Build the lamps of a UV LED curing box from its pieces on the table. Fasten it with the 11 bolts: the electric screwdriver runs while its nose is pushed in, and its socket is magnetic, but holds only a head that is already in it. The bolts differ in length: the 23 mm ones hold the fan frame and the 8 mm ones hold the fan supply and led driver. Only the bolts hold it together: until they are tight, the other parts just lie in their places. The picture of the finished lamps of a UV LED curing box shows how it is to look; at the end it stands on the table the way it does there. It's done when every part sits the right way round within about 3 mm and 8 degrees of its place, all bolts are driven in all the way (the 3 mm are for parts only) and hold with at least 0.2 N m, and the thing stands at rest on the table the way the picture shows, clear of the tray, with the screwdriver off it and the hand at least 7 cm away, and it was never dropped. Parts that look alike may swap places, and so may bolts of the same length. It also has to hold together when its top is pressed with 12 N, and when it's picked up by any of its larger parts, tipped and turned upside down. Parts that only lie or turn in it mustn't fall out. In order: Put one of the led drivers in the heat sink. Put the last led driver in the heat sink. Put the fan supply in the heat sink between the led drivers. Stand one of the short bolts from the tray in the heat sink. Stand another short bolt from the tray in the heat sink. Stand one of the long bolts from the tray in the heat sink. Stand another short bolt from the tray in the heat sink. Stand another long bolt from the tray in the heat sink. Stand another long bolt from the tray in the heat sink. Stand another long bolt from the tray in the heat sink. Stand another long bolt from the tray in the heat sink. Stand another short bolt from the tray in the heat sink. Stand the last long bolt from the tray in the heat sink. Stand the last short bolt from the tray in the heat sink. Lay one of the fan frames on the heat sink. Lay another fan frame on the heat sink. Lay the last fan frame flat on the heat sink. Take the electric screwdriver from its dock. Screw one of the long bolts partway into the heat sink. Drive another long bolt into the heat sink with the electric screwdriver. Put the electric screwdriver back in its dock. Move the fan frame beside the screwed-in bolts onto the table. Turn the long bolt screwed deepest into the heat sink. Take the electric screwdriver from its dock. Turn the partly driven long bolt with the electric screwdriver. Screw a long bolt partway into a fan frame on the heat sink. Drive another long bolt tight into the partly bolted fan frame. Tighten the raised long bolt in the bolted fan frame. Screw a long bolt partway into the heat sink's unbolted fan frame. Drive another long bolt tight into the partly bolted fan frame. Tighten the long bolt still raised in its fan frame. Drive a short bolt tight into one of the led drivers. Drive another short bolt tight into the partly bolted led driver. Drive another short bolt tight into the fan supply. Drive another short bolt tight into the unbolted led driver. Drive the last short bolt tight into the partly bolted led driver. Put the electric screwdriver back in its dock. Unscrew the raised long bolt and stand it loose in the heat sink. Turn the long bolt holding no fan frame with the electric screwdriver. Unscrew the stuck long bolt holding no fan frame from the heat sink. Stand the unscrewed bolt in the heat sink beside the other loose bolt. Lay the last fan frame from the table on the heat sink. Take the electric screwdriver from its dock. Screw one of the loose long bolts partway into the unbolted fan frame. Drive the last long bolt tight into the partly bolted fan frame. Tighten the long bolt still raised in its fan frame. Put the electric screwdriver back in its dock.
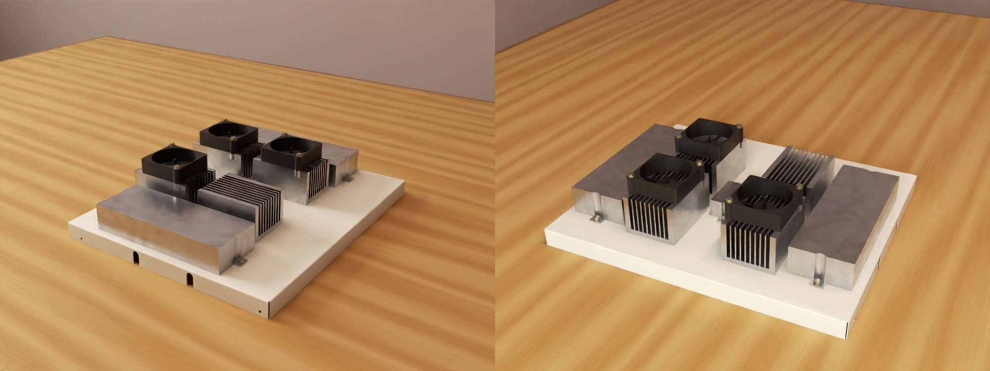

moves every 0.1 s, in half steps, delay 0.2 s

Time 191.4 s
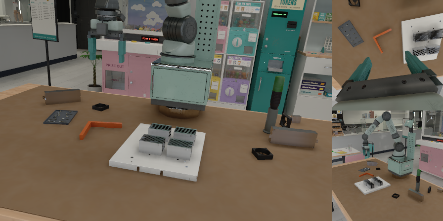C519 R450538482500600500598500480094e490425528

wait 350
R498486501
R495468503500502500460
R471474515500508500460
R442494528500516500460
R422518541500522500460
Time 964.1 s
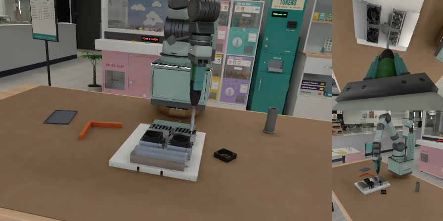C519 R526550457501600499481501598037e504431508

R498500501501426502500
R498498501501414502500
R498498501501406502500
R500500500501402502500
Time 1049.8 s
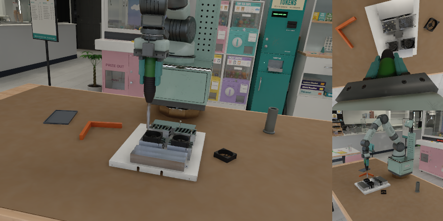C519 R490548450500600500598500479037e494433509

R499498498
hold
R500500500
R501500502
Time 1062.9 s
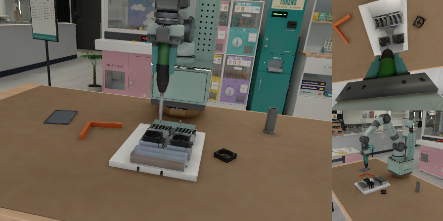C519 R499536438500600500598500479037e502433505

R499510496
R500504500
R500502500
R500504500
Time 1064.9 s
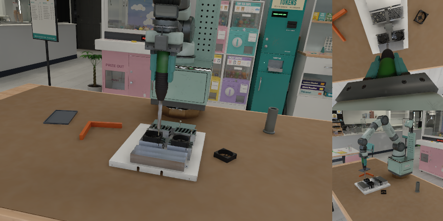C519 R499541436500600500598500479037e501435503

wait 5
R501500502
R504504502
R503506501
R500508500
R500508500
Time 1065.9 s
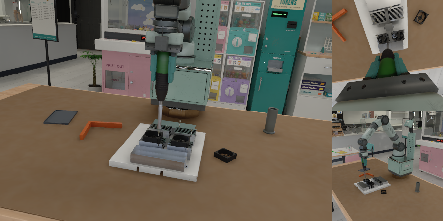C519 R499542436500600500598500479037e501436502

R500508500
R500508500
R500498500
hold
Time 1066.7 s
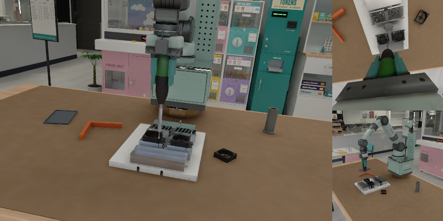C519 R499544436500600500598500479037e501436501

hold
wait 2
R500500500
hold
R498500501
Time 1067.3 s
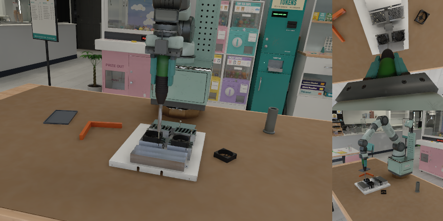C519 R499544436500600500598500479037e501436501

R498500501
R497500502
R497500502
R498500501
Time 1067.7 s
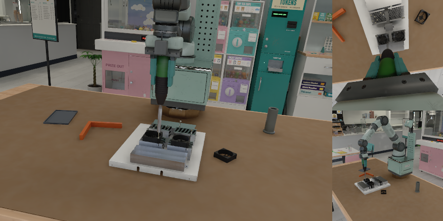C519 R499544436500600500598500479037e501436501

R500500500
R500500500
R498500501
R498500501
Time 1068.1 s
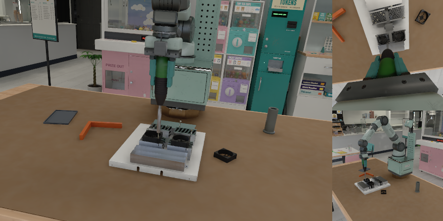C519 R498545437500600500598500479037e501436501

hold
hold
R500498500
hold
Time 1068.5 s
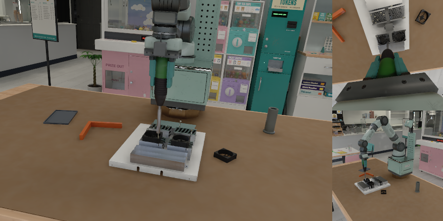C519 R498545437500600500598500479037e501436501

Re512500497
R502500499501500502500
R503502498
R502506499
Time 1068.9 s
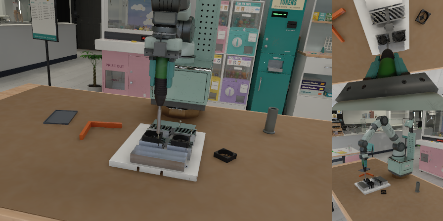C519 R498545437500600500598500479037e502436501

R503506501
R503508501
R503508501
R502508499
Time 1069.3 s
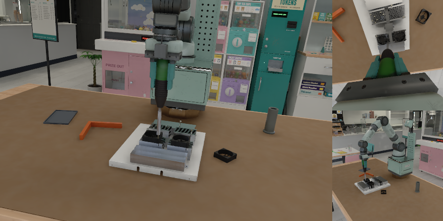C519 R499547436500600500598500479037e502437500

R500498500
hold
hold
hold
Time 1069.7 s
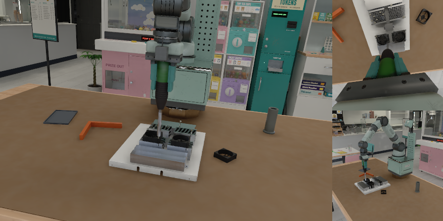C519 R499547436500600500598500479037e502437499

hold
hold
hold
hold
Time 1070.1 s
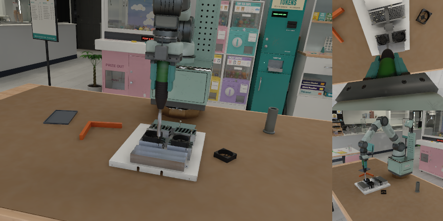C519 R499547436500600500598500479037e502437499

hold
R500500500
hold
R501500497
R499500496
hold
R499498498
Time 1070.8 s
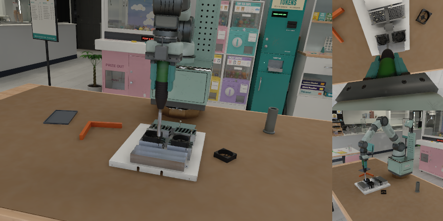C519 R499547436500600501598500479037e502438499

R499498498
hold
R500500500
R499500503
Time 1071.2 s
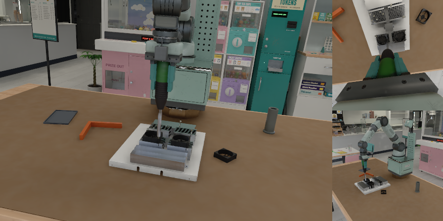C519 R499548436500600501598500479037e502438499

hold
hold
hold
hold
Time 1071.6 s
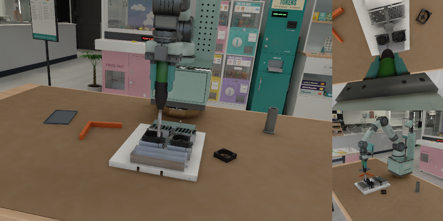C519 R499548436500600500598500479037e502438499

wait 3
R500498500
hold
Re510498500
hold
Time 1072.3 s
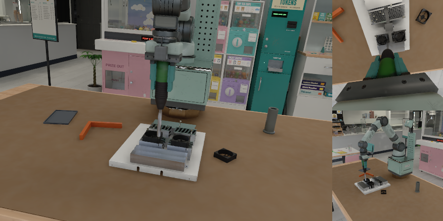C519 R499548436500600500598500479037e502438499

hold
hold
hold
hold
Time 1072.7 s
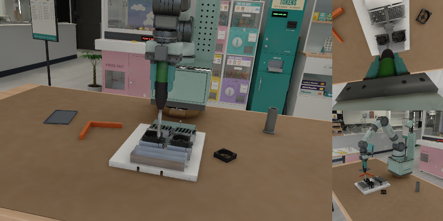C519 R499548436500600500598500479037e503438499

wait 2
R500502500
R498504501
R498508501
hold
R500506500
R500506500
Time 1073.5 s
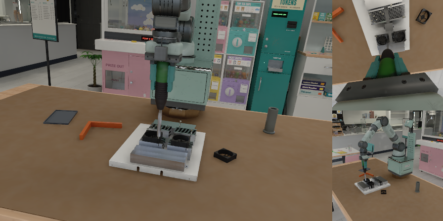C519 R499548436500600500598500479037e503438499

hold
R498508501
hold
hold
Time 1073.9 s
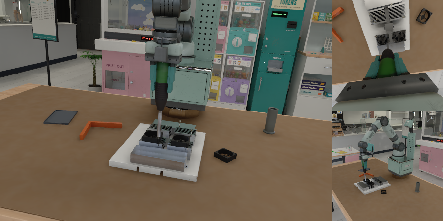C519 R499548436500600500598500479037e503438499

hold
R500508500
hold
hold
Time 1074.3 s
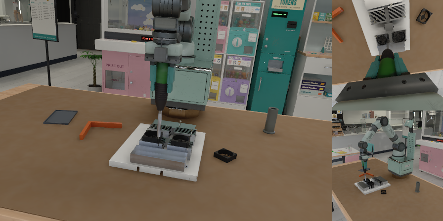C519 R499549436500600500598500479037e503438499

hold
hold
R498508501
hold
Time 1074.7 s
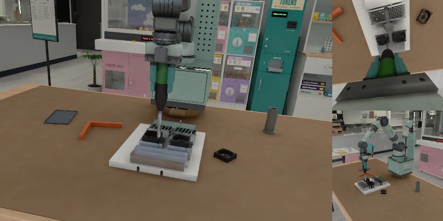C519 R499549436500600501598500479037e503438498

hold
R501508502
hold
hold
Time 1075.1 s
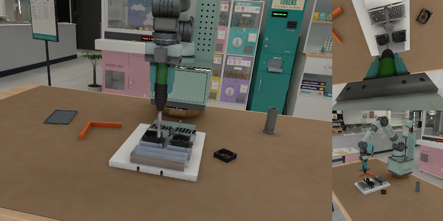C519 R499549436500600500598500479037e503438498

R498508501
hold
R500508500500500500500
hold
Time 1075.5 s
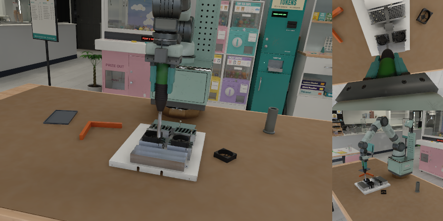C519 R499549436500600500598500479037e503438498

hold
hold
hold
R498508501
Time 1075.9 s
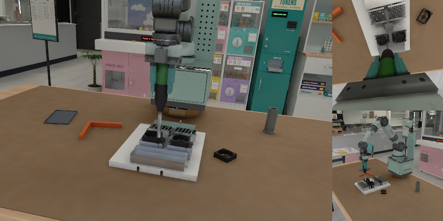C519 R499549436500600500598500479037e503438498

hold
R500508500
R500508500
hold
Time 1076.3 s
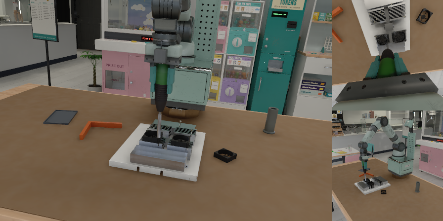C519 R499549436500600500598500479037e503438498

hold
R500508500
hold
hold
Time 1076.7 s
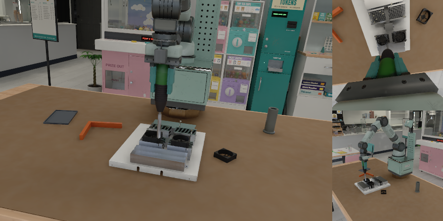C519 R499550436500600500598500479037e503438498

R500508500
hold
hold
hold
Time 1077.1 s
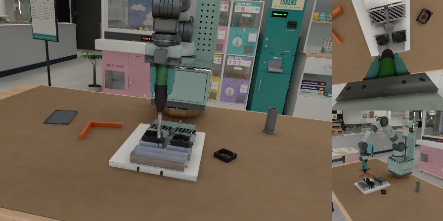C519 R499550436500600500598500479037e503439498

R501508502
hold
R498508501
hold
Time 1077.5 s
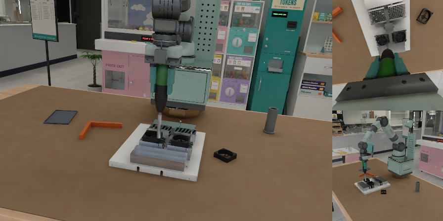C519 R499550436500600500598500479037e503438498

R500508500
hold
hold
hold
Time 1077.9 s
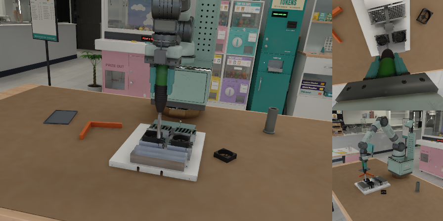C519 R499550436500600500598500479037e503439498

R500508500
hold
hold
R500508500
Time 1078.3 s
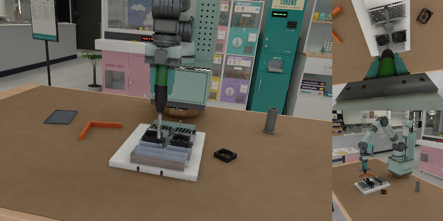C519 R499550436500600500598500479037e503439498

hold
hold
hold
hold
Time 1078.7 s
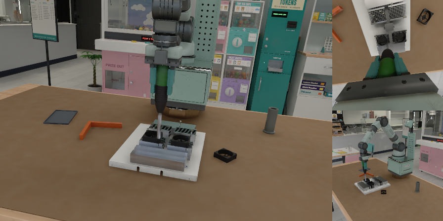C519 R499550436500600500598500480037e503439498

hold
hold
Re520502494
hold
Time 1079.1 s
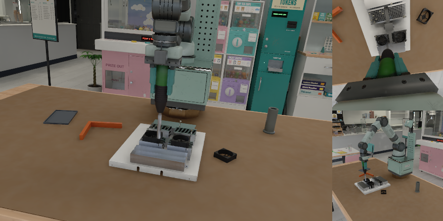C519 R499550436500600500598500479037e503439498

R501508502
hold
R498504501
R500488500
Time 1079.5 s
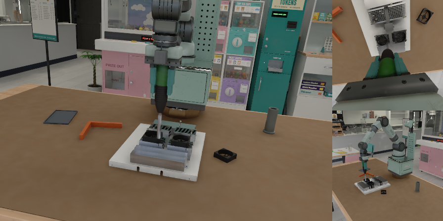C519 R499550436500600500598500479037e506438498

R498470504
R485452520
R471440539
R461450553
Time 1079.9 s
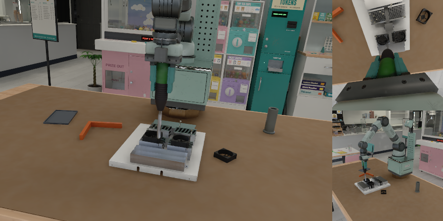C519 R499547437500600500598500479037e506436501

R462466558
R473490545
R483506528
R492512513
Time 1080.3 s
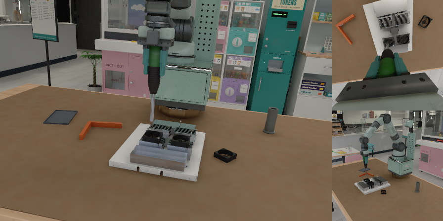C519 R491538447500600500598500479037e504430511

R496506505
R498504501
R500502500
R500504500
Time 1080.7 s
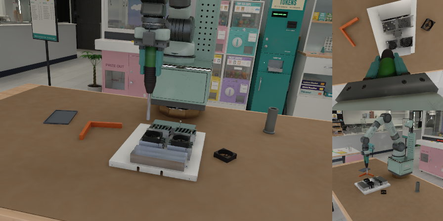C519 R490540450500600500598500479037e503430511

hold
R499500498
hold
R500498500
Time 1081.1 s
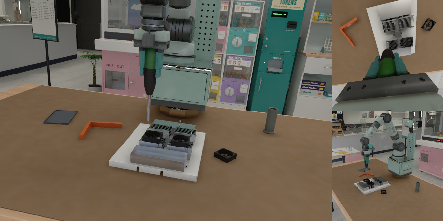C519 R490541450500600500598500479037e503430511

hold
hold
R500498500
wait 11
R500498500
R500502500
R500508500
R501510502
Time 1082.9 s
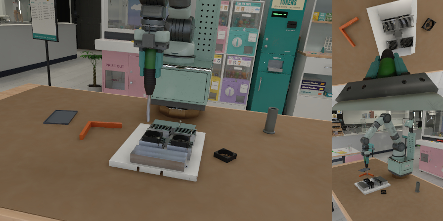C519 R490542450500600500598500479037e503430510

R501508502
R500508500
R500508500
R499510503
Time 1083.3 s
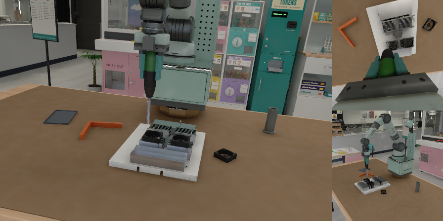C519 R490544450500600500598500479037e503431509

R499510503
R500510500
R502510499
R502510499
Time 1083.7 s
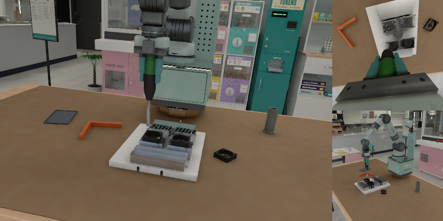C519 R490546450500600500598500479037e502432508

R500510500
R500496500
hold
hold
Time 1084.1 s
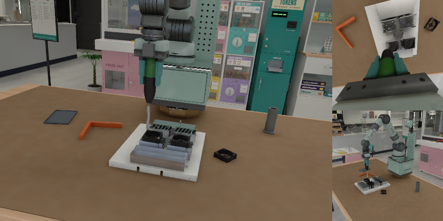C519 R490548450500600500598500479037e502432507

hold
R500498500
hold
hold
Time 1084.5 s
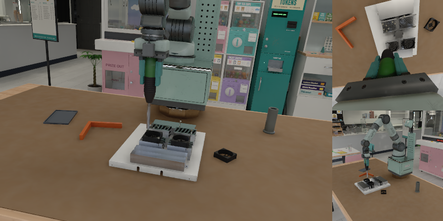C519 R490548450500600500598500479037e502432507

hold
R500498500
R500500500
hold
